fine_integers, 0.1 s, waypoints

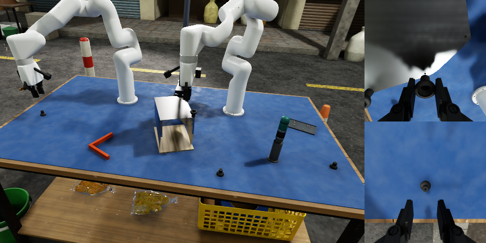R 334 -707 146, -1 10 -99, 100 -1 -1, 36. L 358 81 233, 0 1 -100, -100 0 0, 29. Camera 1356 195 705, -84 -11 -53, -15 99 4
33374,-70730,14554,-21721,-21587,-1065,3551,35779,8120,23288,-22170,22116,78,2901

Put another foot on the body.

33638,-71549,7652,-22212,-22173,-67,3551,35712,8134,22736,-22227,22190,51,12
